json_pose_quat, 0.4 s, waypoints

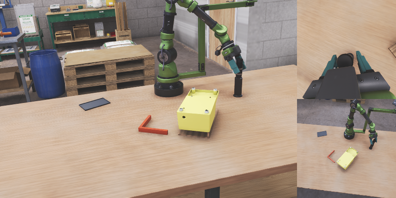R 203 331 149, 43 30 -85, 56 -83 -2, 60. Camera 1510 -410 604, -91 17 -38, 21 97 -7
{"arm": {"position": [0.203, 0.331, 0.149], "rotation": [0.087, -0.921, -0.278, -0.258], "gripper": 0.060}}

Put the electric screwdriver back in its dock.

{"arm": {"position": [0.180, 0.314, 0.198], "rotation": [0.086, -0.923, -0.271, -0.258], "gripper": 0.064}}
